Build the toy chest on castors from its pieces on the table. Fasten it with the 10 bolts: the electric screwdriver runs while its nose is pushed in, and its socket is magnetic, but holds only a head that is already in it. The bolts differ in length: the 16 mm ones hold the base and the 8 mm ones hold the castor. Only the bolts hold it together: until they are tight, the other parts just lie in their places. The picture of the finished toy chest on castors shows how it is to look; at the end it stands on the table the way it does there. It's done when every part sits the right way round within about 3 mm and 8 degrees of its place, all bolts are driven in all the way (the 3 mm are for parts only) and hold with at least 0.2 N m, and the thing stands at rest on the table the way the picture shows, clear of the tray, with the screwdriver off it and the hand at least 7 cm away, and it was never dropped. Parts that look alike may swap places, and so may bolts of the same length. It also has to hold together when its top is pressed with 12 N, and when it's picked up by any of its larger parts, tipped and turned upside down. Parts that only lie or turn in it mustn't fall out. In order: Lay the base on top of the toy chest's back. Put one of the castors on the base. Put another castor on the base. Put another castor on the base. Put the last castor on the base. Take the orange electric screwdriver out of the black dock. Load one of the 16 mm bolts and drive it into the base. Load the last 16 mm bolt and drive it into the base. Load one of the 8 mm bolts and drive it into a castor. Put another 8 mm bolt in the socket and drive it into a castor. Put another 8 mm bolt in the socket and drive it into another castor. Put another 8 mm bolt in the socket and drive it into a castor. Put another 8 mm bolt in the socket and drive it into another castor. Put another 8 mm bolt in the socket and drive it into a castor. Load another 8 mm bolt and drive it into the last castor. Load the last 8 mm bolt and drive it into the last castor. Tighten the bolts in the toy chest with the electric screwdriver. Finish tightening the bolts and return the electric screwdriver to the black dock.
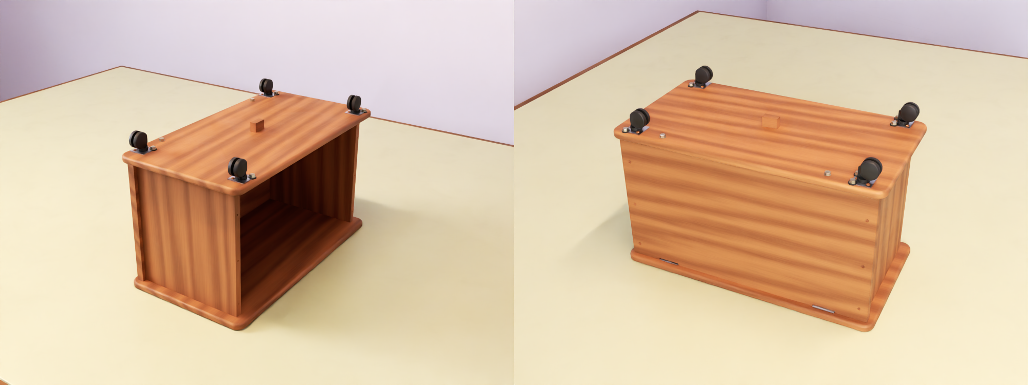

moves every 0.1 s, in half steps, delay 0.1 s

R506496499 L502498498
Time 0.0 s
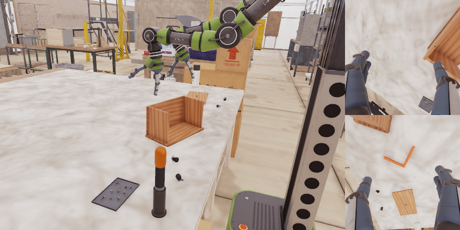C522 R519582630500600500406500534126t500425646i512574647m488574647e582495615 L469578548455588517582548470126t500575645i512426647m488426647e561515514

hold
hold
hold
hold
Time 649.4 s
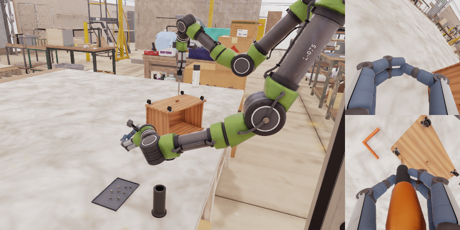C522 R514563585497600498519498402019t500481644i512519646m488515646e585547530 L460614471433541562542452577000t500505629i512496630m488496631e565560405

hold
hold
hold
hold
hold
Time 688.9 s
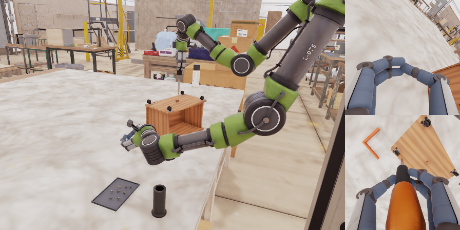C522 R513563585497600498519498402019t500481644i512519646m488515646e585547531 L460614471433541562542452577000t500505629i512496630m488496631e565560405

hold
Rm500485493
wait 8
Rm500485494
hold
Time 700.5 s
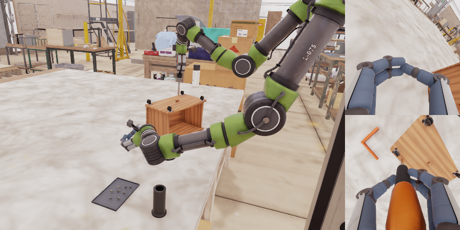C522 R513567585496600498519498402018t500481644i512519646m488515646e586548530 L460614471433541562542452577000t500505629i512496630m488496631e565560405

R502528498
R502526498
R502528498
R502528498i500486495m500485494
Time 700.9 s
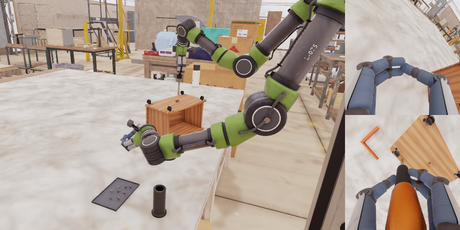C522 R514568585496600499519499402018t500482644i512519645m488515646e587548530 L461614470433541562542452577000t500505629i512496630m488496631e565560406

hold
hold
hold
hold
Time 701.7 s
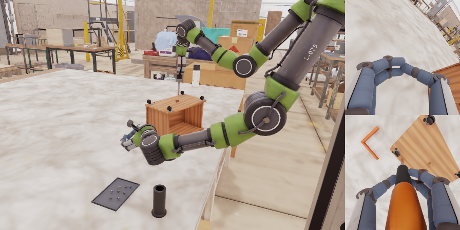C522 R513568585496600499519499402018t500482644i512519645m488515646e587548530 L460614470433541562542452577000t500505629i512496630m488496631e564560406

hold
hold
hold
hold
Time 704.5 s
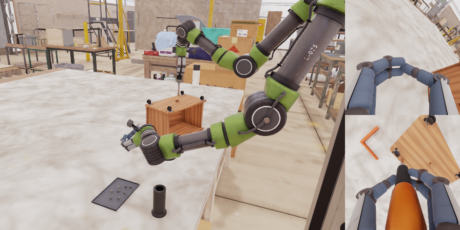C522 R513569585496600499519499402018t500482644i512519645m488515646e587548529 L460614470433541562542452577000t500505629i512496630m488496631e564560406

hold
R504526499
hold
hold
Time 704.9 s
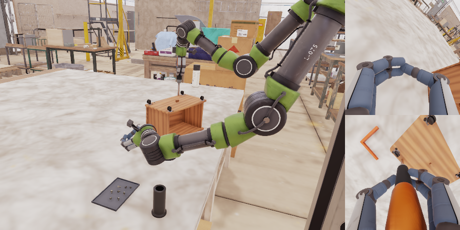C522 R513569585496600499519499402018t500482644i512519645m488515646e587548529 L460614470433541562542452577000t500505629i512496630m488496631e564560406

R504526499
hold
hold
R504526499
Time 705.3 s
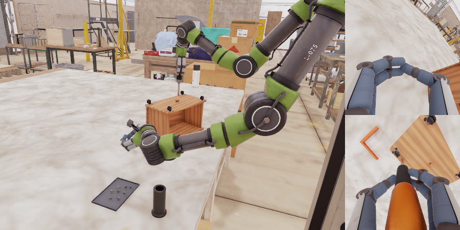C522 R513569585496600499519499402018t500482644i512519645m488515646e587548529 L460614470433541562542452577000t500505629i512496630m488496631e564560406

hold
hold
hold
R504526499
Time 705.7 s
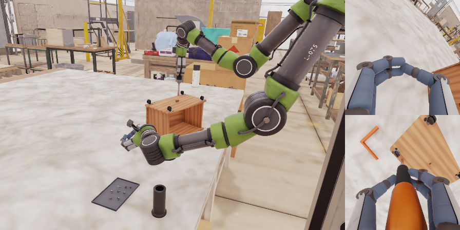C522 R513569585496600498519499402018t500482644i512519645m488515646e587548529 L460614470433541562542452577000t500505629i512496630m488496631e564560406

hold
hold
hold
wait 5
R505528497498500500500t500514495i500489497m500488496
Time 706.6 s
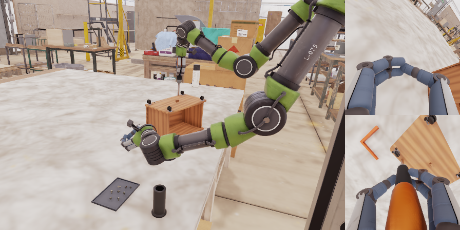C522 R513569585496600499519499402018t500482644i512519645m488515646e587548529 L460614470433541562542452577000t500505629i512496630m488496631e564560406

R505524497t500505498i500496499m500496498
R505520497t500499500i500501500m500501500
R504518499t500498500i500502500m500502500
Rt500497500i500503500m500503500
R504516499m500503500
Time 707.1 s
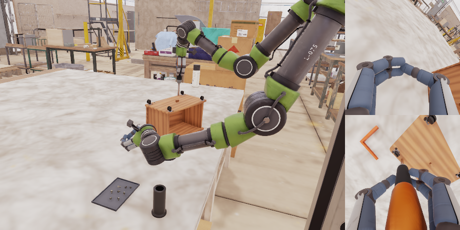C522 R513569585496600499519499402022t500480644i512521645m488517646e587548529 L460614471433541562542452577000t500505629i512496630m488496631e564560406

Ri500502500
Ri500501500m500503500
R504522499t500498501i500500501m500505501
R504520499t500497501i500501501
Rt500497501
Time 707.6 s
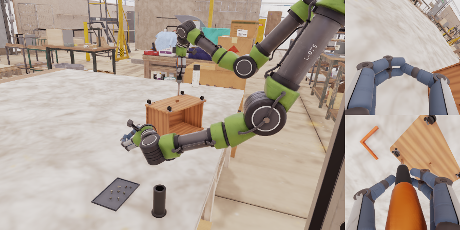C522 R513570585496600498519499402028t500477644i512524646m488521646e587548529 L460614471433541562542452577000t500505629i512496630m488496631e565560406

R504518499498500498500t500498501m500502500
R506516499499500496500
R506516499499500494500
R506516499499500494500t500504500i500497500m500495500
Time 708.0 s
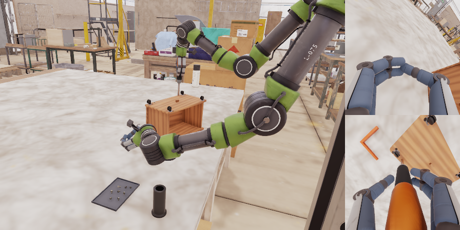C522 R514570585496600499519499402033t500474645i512524646m488525647e587548529 L460614471433541562542452577000t500505629i512496630m488496631e565560406

Rt500505500i500496500
R507516497t500505500i500496500m500495500
Rt500505500i500496500m500495500
Rt500502500i500496500m500495500
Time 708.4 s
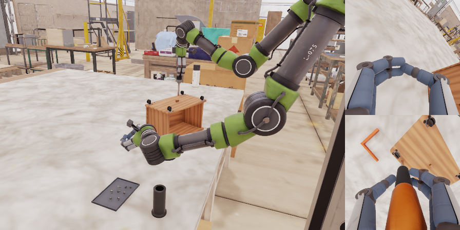C522 R514570585499600499518499402025t500478645i512521646m488520647e587548529 L460614471433541562542452577000t500505629i512496630m488496631e565560406

Rt500499500i500496500m500499500
Rt500505498i500497499m500496498
Rt500515495i500492497m500490496
Rt500522491i500486495m500484494
Rt500523490i500484494m500483493
Rm500483493
Ri500484494
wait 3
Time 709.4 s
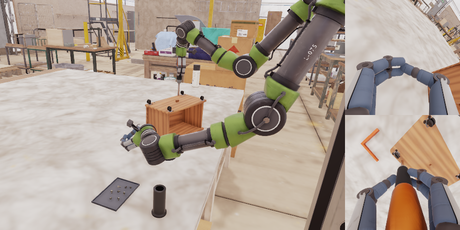C522 R514570585498600499519499402020t500481645i512518646m488517646e587548529 L460614471433541562542452577000t500505629i512496630m488496631e565560406

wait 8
R504514499m500483494
R502482498
R500436498
R496412499
R494412499
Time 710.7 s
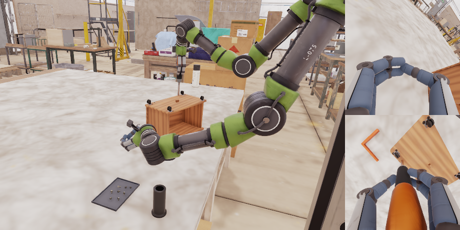C522 R514567585499600498519499402020t500481645i512518646m488517647e586547530 L460614471433541562542452577000t500505629i512496630m488496631e565560406

R496442497
R499468496
R500488498m500483493
hold
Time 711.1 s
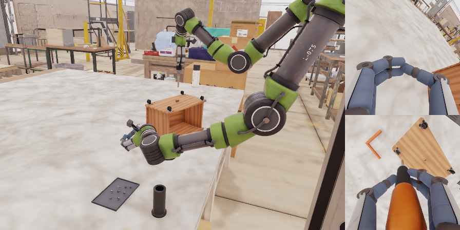C522 R513556585499600498519498402020t500481645i512518646m488517647e582543532 L460614471433541562542452577000t500505629i512496630m488496631e565560405

hold
hold
hold
hold
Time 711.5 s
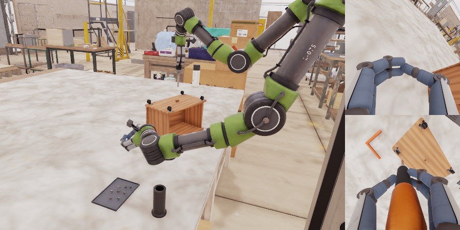C522 R513556585499600498519498402020t500481645i512518646m488517647e581543532 L460614471433541562542452577000t500505629i512496630m488496631e565560405

hold
hold
hold
hold
Rt500521491i500483493
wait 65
Rt500520492
hold
hold
hold
hold
hold
hold
hold
hold
hold
hold
hold
hold
hold
hold
hold
hold
hold
hold
hold
hold
hold
hold
hold
hold
R502490498 L502500492501494496500
R501482496 L503504482498488487500
R499466484498498502500 L506512469497476475500t500501500i500499500m500499499
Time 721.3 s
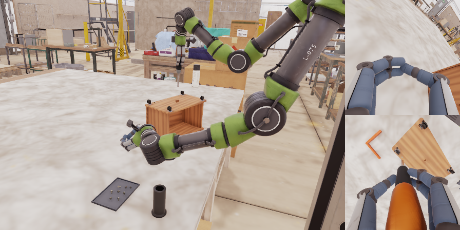C522 R513555585499600498519498402020t500481645i512518646m488517647e581543532 L460614470433542561540451577000t500505629i512496630m488496631e565560405

R497450465495494505500 L510518457495464460500t500502500i500498500m500498499
R488438435488490508500 L513524443494452448500t500509500i500491500m500491500
R479436408484486511500 L513528433493446440500t500504500i500497500m500497500
R473444389482482511500 L512530429492440435500t500509500i500491500m500491500
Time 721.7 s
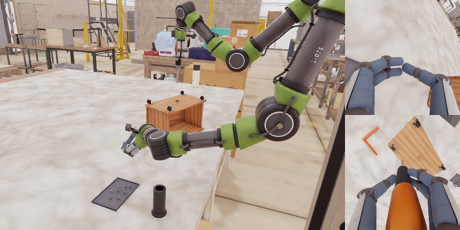C522 R511548578496600494522495403020t500481645i512518646m488517647e579542532 L461619463434560545511448585001t500510629i512492630m488491630e574563404

R468458380479480512500 L508530428492438435500t500503500i500496500m500497500
R465478375477478512500i500482492 L507530430492438435500t500508500i500491500m500492500
R463498375477478514500 L505530432492438435500t500503500i500496500m500497500
R464522379477480514500 L505530434491438433500t500506500i500494500m500494500
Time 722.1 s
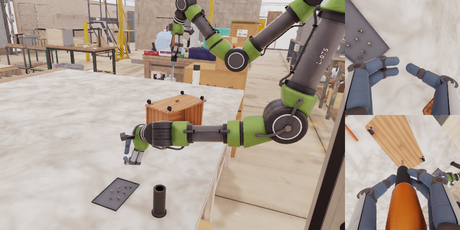C522 R505542558490598482534486407019t500481645i512518646m488517647e576541527 L463625450451585521462458583014t500516629i512485630m488485630e579564403

R469542388477480512500 L505528432491438433500
R469560396479482512500 L506530428491438433500
R468570404482482511500 L506536428490440437500
R467582406482484511500 L507540444493456452500
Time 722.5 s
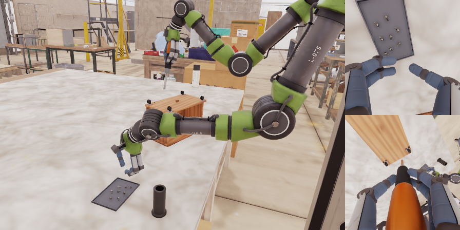C522 R498549539486594469546478414019t500481645i512518646m488517647e578545521 L464631438483599504424485564023t500521629i512480630m488481630e571562405

R469588410482484511500 L505544466495474473500
R475590420484486509500 L505538487
R482586433486488509500 L503526496498496498500
R491570451 L502514500
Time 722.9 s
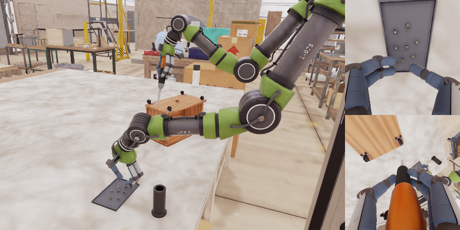C522 R492564524485590458555473421019t500481645i512518646m488517647e584550515 L465638432500600500414500551023t500521629i512480630m488480630e562559406

R496548469493496505500
R499526484
hold
R502502498500500502500
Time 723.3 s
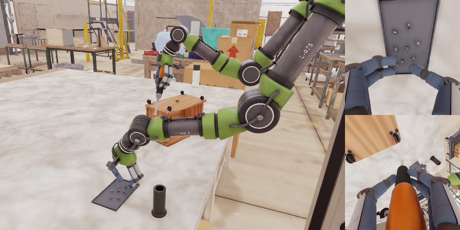C522 R491572518484588455558471424019t500481645i512518646m488517647e587552513 L465640432500600499414500551023t500521629i512480630m488480630e561558406

hold
hold
hold
hold
hold
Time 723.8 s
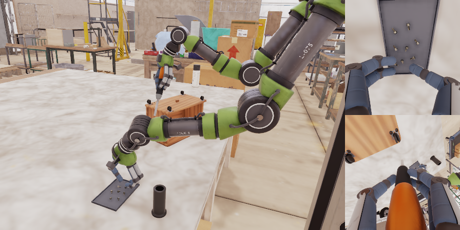C522 R491573518483587454558471424019t500481645i512518646m488517647e588553513 L465640432500600499414500551023t500521629i512480630m488480630e561558406

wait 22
L489498506500508500500
L475500515502518498500
L473500515502520498500
L482500509
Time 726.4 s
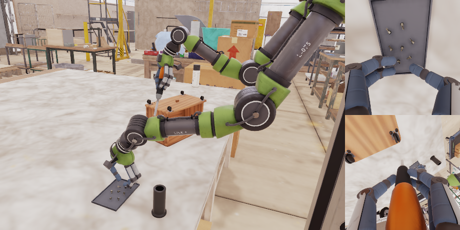C522 R491572518483587455558471424019t500481645i512518646m488517647e588553513 L462640434500600500417500556023t500521629i512480630m488480630e558557407

hold
R504496499 L502498500
hold
hold
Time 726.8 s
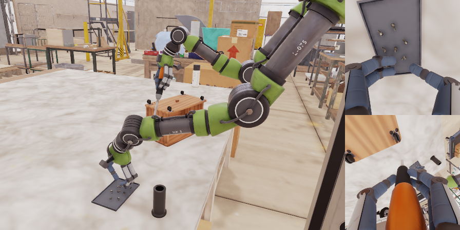C522 R491573518483587454558471424019t500481645i512518646m488517647e588553513 L460640435501600500419500559023t500521629i512480630m488480630e554555407

hold
hold
hold
Rm500483493
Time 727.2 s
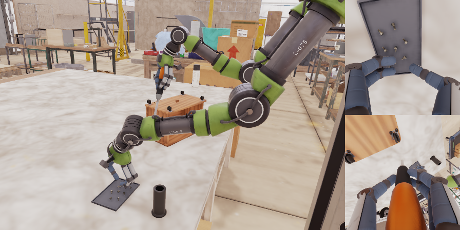C522 R491573518483587454558471424019t500481645i512518646m488517647e588553512 L460640435501600500419500559023t500521629i512480630m488480630e554555407

hold
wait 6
L502500500t500495500i500505500m500505500
L502506500
L502510500500498502500t500495500i500505500m500505500
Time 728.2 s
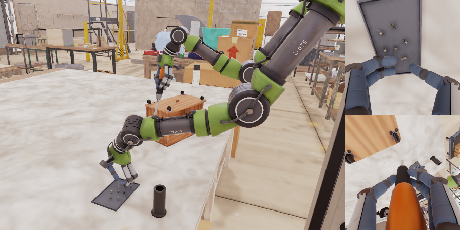C522 R491573518483587454558471424019t500481645i512518646m488517647e588553512 L460640435501600500419500559019t500519629i512482630m488483631e554555407

L504514501t500499500i500501500m500501500
L504514501t500497499i500502499m500502499
L504512501t500495498i500503499m500504499
L502510500t500495497i500504498m500504498
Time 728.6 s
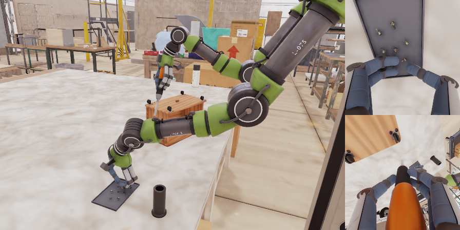C522 R491573518483587454558471424019t500481645i512518646m488517647e588553512 L460643435500600500418500558012t500515629i512485630m488486630e554555408

L504510501t500496498m500503499
L504508501t500502502i500500501m500499501
L504510501
L502498500
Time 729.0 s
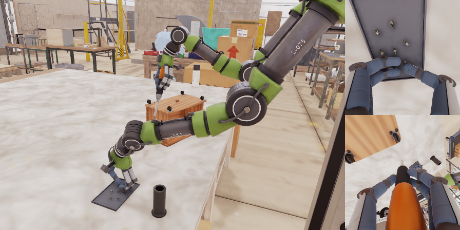C522 R491573518483587454558471424019t500481645i512518646m488517647e588553512 L460645435500600500418500558006t500512628i512488629m488489629e553554408

Lm500498502
hold
L504498499
Lm500499501
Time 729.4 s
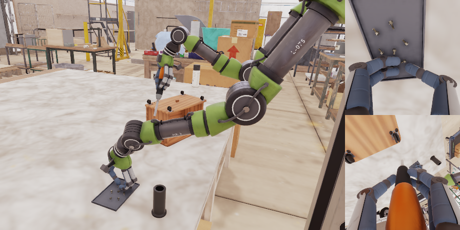C522 R491573518483587454558471424019t500481645i512518646m488517647e588553512 L460645435500600500419500558009t500514629i512487630m488487631e552554408

hold
hold
L502498500m500501500
Lt500498499i500501500m500502499
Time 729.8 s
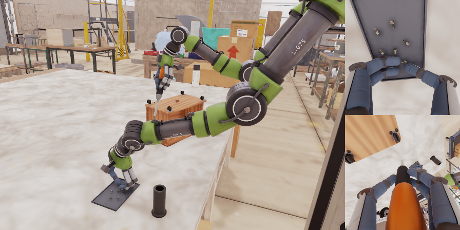C522 R491573518483587454558471424019t500481645i512518646m488517647e588553512 L461645435500600500419500558009t500514629i512487630m488487631e553554408

L502500500t500496498i500502499m500504498
Lt500495497i500504498m500504497
Lt500496498m500504498
L502498500t500497499i500503499
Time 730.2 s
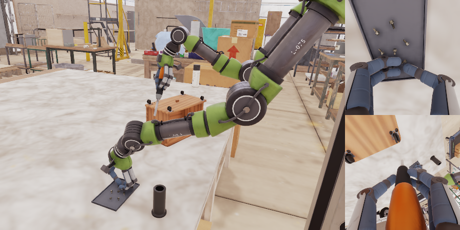C522 R491573518483587454558471424019t500481645i512518646m488517647e588553512 L461645435500600500418500558002t500509627i512490629m488490629e553554408

L502500500m500502500
Li500502500m500502500
Lt500500501i500500501m500501501
L504500501t500499500i500501500m500501500
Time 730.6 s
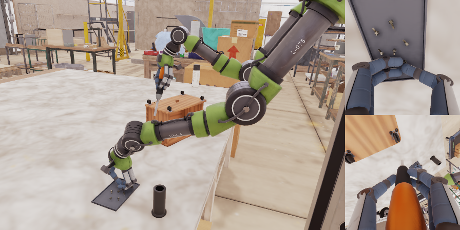C522 R491573518483587454558471424019t500481645i512518646m488517647e588553512 L461645435500600500419500558000t500507626i512492628m488493629e552554408

L504502501t500498500i500502500m500501500
Lm500502500
L502502498t500498500i500502500m500502500
hold
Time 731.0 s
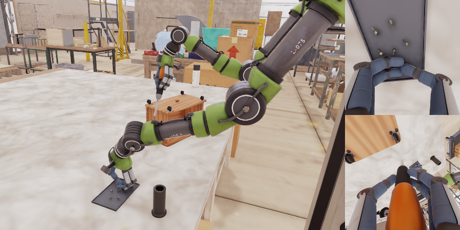C522 R491573518483587454558471424019t500481645i512518646m488517647e588553512 L461646435500600500419500558000t500506626i512494629m488494629e552554408

L502500498t500498500i500502500m500502500
hold
hold
Li500502500m500502500
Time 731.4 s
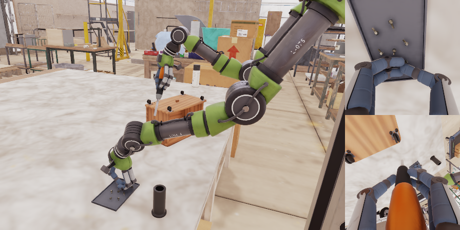C522 R491573518483587454558471424019t500481645i512518646m488517647e588553512 L461646435500600500419500558000t500505627i512495629m488495629e552554408

Lt500498500
hold
Li500502499m500502499
hold
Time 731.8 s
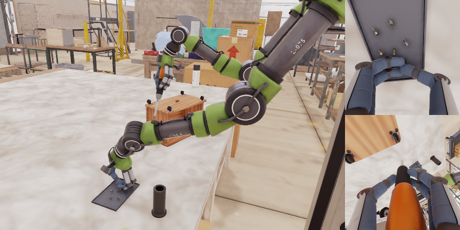C522 R491573518483587454558471424019t500481645i512518646m488517647e588553512 L461645435500600500419500558000t500504627i512495629m488496629e552554408

L504496499
L504488499i500502500m500502500
L504480501t500499500
L504476501
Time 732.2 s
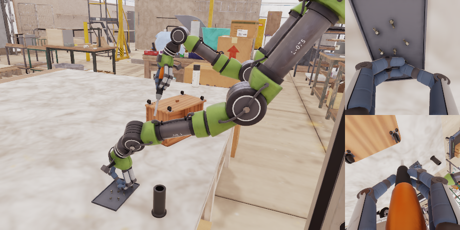C522 R491573518483587454558471424019t500481645i512518646m488517647e588553512 L461645435500600500419500558000t500504627i512495630m488495630e553554408

L504472501
L502470500
L502476500500498500500
hold
